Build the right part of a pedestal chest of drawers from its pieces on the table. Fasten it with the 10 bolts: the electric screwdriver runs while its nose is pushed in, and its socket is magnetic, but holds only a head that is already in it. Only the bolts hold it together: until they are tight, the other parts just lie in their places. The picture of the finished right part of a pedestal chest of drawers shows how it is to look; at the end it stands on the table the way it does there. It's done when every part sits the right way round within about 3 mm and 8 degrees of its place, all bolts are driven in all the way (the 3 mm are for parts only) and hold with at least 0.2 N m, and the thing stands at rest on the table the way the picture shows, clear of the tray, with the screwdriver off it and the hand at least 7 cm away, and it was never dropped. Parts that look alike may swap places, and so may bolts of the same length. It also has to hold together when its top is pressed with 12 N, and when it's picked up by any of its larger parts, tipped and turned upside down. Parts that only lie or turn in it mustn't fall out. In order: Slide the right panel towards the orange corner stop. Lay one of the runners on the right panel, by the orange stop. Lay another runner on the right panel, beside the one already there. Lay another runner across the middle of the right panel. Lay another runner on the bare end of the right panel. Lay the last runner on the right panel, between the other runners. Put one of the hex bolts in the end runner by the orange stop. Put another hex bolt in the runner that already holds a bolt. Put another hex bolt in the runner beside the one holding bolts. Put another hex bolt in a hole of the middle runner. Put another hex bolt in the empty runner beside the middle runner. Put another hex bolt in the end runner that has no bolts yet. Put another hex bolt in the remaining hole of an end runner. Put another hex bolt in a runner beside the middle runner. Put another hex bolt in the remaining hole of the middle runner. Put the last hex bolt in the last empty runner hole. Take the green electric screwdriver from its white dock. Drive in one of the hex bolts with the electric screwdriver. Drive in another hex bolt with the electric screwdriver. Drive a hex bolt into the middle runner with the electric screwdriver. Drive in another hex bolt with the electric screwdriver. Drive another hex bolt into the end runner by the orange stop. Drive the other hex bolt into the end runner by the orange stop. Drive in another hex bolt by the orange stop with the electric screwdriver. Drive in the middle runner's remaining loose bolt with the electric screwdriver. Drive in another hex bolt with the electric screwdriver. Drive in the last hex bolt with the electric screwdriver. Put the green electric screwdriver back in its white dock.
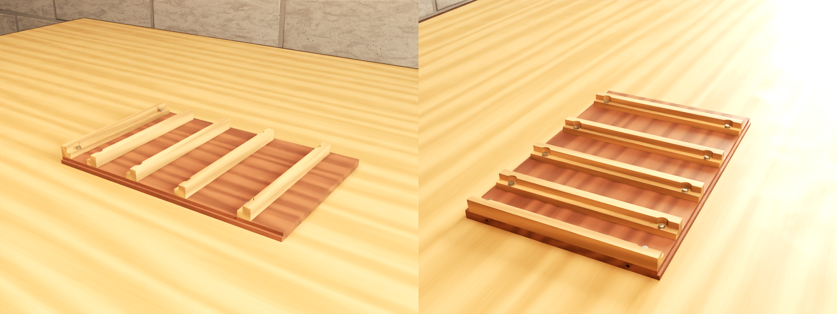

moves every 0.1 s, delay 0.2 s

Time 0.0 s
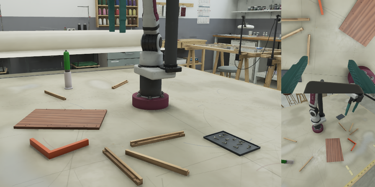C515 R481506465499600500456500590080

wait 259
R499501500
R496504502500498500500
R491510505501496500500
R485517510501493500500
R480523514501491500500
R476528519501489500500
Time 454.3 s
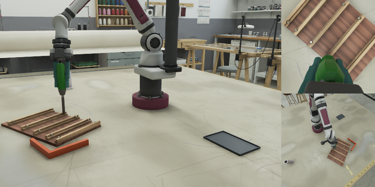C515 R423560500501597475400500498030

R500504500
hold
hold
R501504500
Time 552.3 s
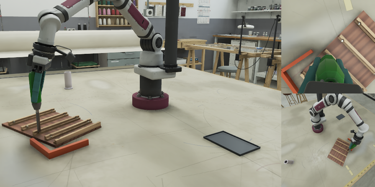C515 R415559455475597498491500600029

hold
R500504500
hold
hold
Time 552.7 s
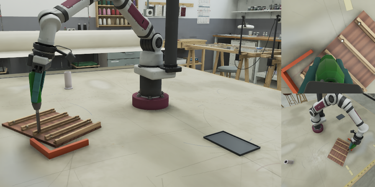C515 R415559455475597498492500600029

R499504500
hold
hold
hold
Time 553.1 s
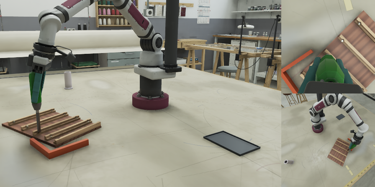C515 R415560455475597498491499600029

hold
hold
hold
hold
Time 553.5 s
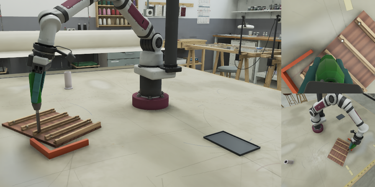C515 R415560455475597498492500600029

R499504500
hold
hold
hold
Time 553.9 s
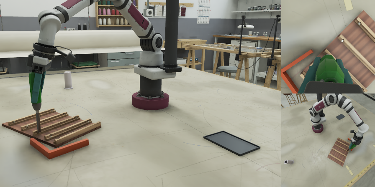C515 R415560455475597498492499600029

R499504501
hold
hold
hold
